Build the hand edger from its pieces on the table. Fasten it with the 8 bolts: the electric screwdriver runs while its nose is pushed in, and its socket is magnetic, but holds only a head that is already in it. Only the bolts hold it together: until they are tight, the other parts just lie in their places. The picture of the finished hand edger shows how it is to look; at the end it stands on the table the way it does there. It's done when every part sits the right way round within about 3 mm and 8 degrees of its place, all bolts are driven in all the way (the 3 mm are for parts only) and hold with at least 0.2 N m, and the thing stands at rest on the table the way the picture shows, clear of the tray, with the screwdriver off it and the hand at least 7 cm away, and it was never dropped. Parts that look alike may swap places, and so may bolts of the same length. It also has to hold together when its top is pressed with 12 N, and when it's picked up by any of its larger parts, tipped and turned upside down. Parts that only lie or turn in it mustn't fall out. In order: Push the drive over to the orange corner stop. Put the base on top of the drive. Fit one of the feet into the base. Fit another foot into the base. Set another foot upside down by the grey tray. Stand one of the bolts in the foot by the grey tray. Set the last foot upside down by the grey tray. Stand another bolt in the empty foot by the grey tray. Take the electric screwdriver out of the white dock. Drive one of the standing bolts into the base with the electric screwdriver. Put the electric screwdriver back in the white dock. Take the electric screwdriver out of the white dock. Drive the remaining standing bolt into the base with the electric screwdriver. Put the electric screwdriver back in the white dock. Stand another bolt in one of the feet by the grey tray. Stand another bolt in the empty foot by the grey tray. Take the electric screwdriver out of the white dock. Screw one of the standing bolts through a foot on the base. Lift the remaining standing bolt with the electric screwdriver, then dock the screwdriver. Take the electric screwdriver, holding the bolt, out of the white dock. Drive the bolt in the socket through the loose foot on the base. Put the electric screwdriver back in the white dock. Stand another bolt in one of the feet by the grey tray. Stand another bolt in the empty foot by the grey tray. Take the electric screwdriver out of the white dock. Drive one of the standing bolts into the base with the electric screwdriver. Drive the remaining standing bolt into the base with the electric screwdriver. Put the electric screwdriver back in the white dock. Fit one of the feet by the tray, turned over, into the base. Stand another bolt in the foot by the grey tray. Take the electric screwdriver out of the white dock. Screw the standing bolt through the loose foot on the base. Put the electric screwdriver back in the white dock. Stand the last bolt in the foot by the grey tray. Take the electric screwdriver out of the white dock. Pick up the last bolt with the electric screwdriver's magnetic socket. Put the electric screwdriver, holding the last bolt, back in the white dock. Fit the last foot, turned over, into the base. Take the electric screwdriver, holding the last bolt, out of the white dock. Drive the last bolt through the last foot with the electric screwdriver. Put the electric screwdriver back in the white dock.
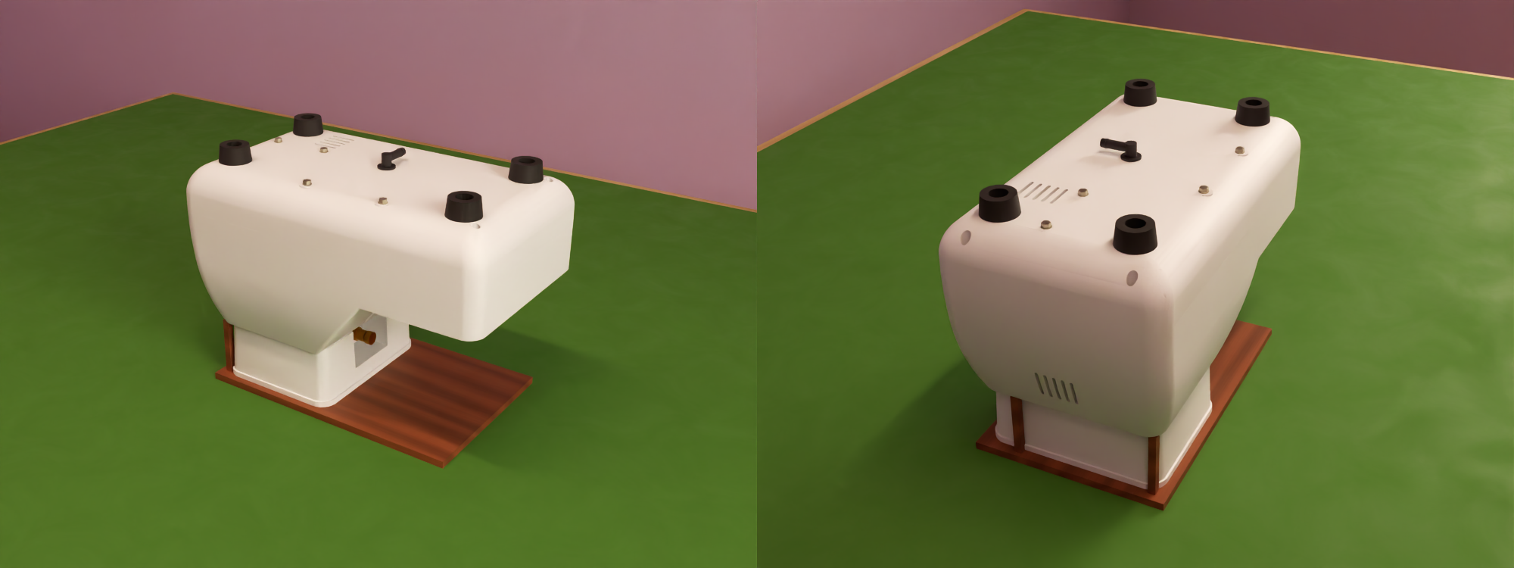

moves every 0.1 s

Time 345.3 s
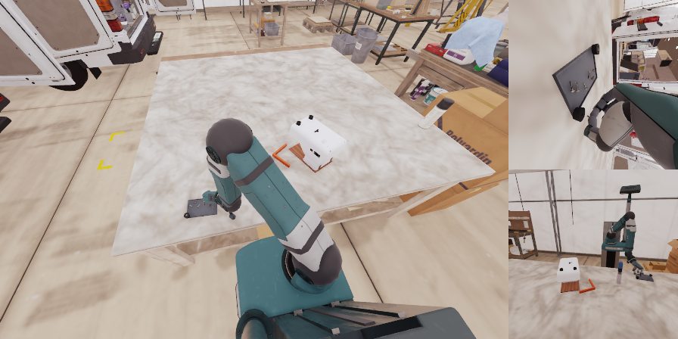C553 R450692355500571571400503497000t518541605i519554607m507545563e487564314

R500503498516491499500
R500502498517491500500
R500502497517492500500
R501502497516493500500
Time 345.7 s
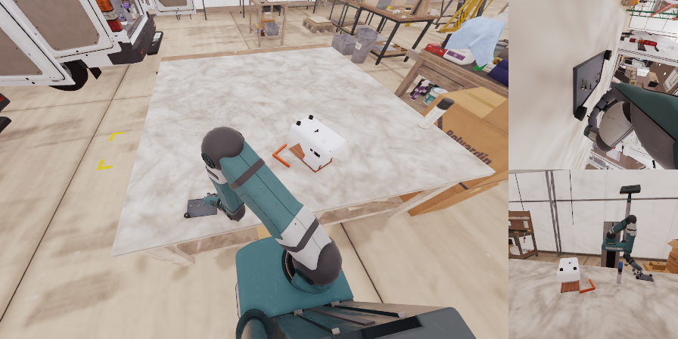C553 R450692354490551585401506485000t518541605i519554607m507545563e482572316

R500503498514494500500
R500502499511496500500
R500501500507498500500
R500501500504499500500
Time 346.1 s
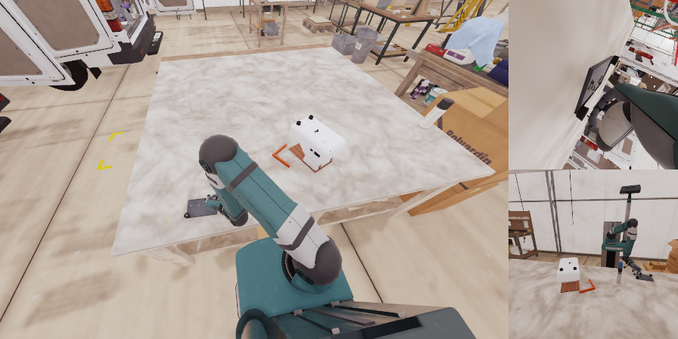C553 R449692354485537592402509480000t518541606i519554607m507545563e479578318

R500500500
hold
hold
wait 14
R500502500
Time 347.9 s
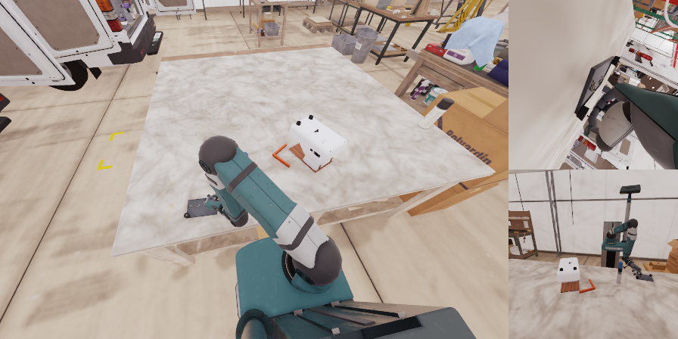C553 R449692354484536592403510480000t518541606i519554607m507545563e479579318

R500504500
hold
hold
hold
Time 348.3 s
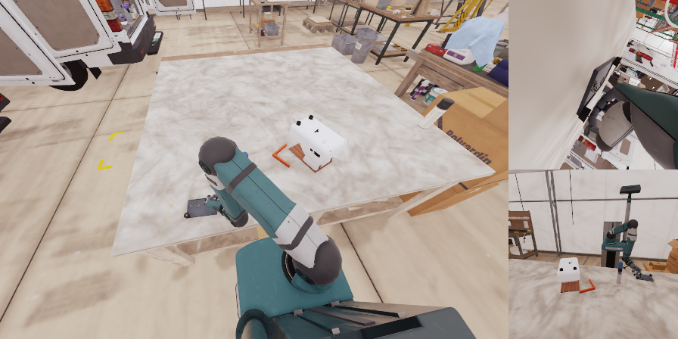C553 R449693354484536592403510480000t518541605i519554607m507545563e478580319

hold
hold
hold
R500501500
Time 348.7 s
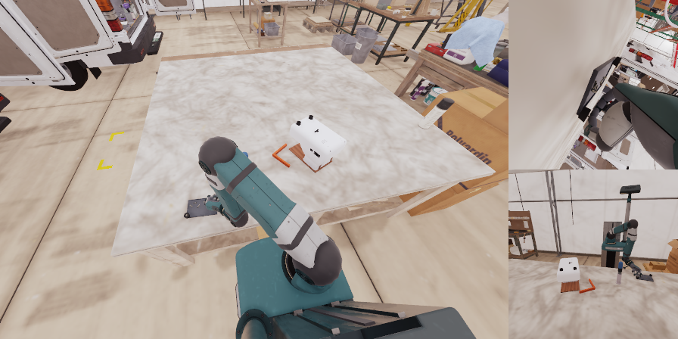C553 R449693354484536592403510480000t518541605i519554607m507545563e478580319

R500502500
hold
hold
hold
